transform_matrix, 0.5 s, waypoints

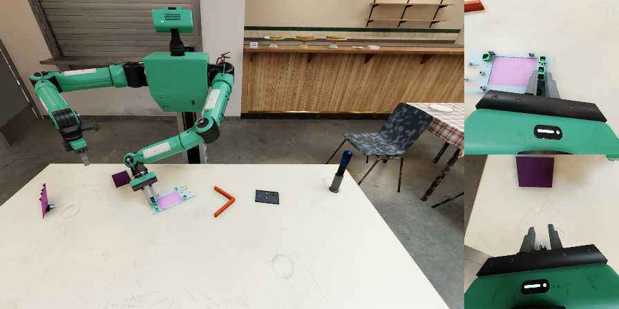R 522 -374 941, 0 0 -100, 68 73 0, 28. L 610 -75 784, 58 45 -67, 51 -85 -13, 16. Base. Camera 1297 273 1510, -83 2 -56, 1 100 1
right matrix: -0.734 0.679 -0.002 0.522 0.679 0.734 0.001 -0.374 0.003 -0.001 -1.000 0.941; gripper: 0.028
left matrix: 0.635 0.506 0.584 0.610 0.262 -0.852 0.453 -0.075 0.727 -0.135 -0.673 0.784; gripper: 0.016
base: 0.000 0.000 0.000

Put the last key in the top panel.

left matrix: 0.502 0.519 0.692 0.608 0.291 -0.854 0.431 -0.075 0.814 -0.015 -0.580 0.782; gripper: 0.000
